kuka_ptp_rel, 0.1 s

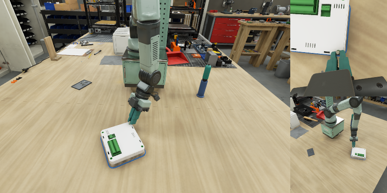R joints -6 53 6 133 53 -34 4, 381 -44 47, 30 -33 -89, -73 -68 0, 8. Camera 887 24 534, -82 -2 -57, -4 100 2

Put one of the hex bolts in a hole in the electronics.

PTP_REL {A1 -0.63, A2 -0.02, A3 -0.48, A4 -0.30, A5 1.10, A6 0.55, A7 -0.87}
GRIP(15.3)
